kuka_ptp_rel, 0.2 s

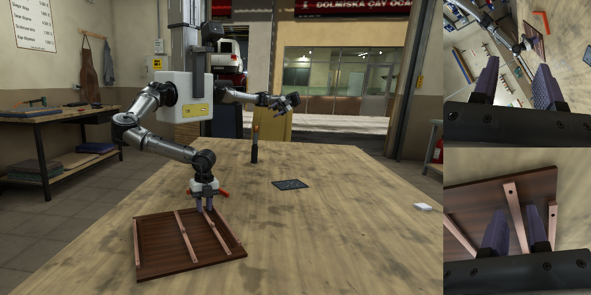R joints 60 56 -77 84 75 -76 58, 536 -410 794, 0 0 -100, 50 86 0, 25. L joints 63 72 -61 105 150 -79 -22, 421 288 1081, -27 -89 -37, 61 14 -78, 44. Torso joints 308. Base. Camera 1114 -1027 1235, -61 75 -25, 77 63 2

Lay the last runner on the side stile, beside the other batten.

R: PTP_REL {A1 0.46, A2 1.48, A3 0.44, A4 3.61, A5 0.07, A6 -1.41, A7 1.97}
